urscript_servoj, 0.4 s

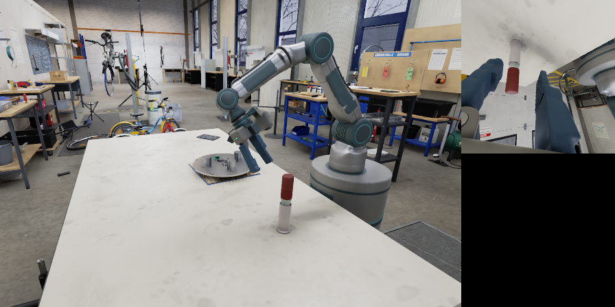R joints 3 31 93 24 87 -124, 500 80 207, -44 42 -79, -86 -45 24, 60. Torso joints 87. Base. Camera 952 808 530, -37 -87 -33, -92 39 1
servoj([0.0452, 0.5433, 1.6153, 0.4198, 1.5189, -2.1612])
rq_move(84)
set_torso([0.087])
set_base([0.000, 0.000, 0.0000])

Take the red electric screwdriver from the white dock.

servoj([-0.0543, 0.5816, 1.5813, 0.5066, 1.4943, -2.4612])
rq_move(82)
